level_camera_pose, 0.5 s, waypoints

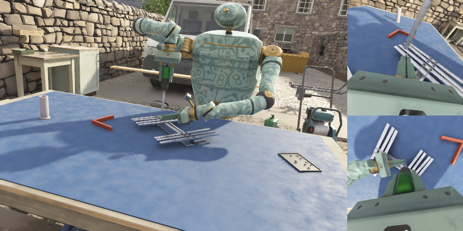R -18 203 1142, -3 99 -14, -98 0 19, 34. L -6 379 1123, -91 31 27, 29 0 96, 2. Base. Camera 457, 3 31 95, 100 -9 0
R495551535497599486402500519034 L498595531409531527529500596002 B500500500

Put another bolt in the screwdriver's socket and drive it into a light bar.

R495552536497599486402500519024 L497593529407526528529500596000
